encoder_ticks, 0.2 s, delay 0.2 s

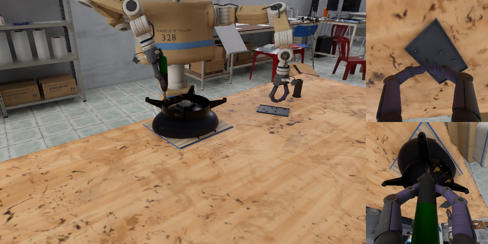R joints 124 35 -121 108 -48 16 12, 437 -172 196, 18 33 -93, -90 43 -2, 26, tips 0 -21 145, 0 21 146. L joints 101 40 -127 76 -61 14 -131, 448 396 39, 0 0 -100, 20 -98 0, 6, tips 0 12 130, 0 -11 131. Torso joints 457. Base. Camera 1518 -424 542, -86 26 -43, 30 96 0
3453,2444,667,3282,1505,2227,2186,26,0,-21,145,0,21,146,3196,2498,606,2915,1350,2203,563,6,0,12,130,0,-11,131,457,0,0,2048

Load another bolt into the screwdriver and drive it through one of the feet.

3457,2424,673,3268,1493,2240,2195,11,0,6,132,0,-17,126,3140,2481,601,2868,1394,2195,550,5,0,11,130,0,-11,131,457,0,0,2048
